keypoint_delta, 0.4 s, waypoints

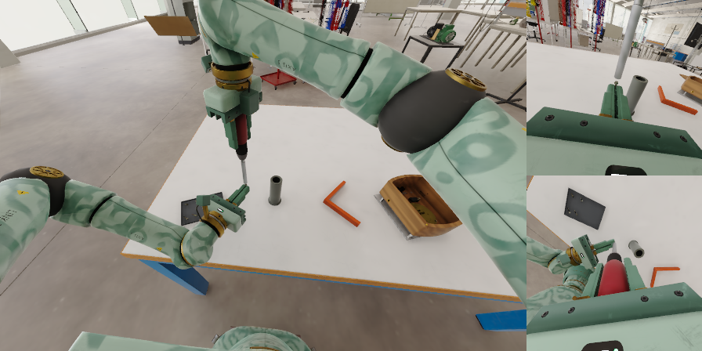R -54 242 336, -1 100 1, 58 0 82, 35. L -57 425 327, 50 7 86, 86 0 -50, 2. Base. Head 6 48. Camera 1298, 0 74 67, 100 0 0

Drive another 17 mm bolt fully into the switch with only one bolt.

R500503499506501510494501492 L500500500504500497496500502
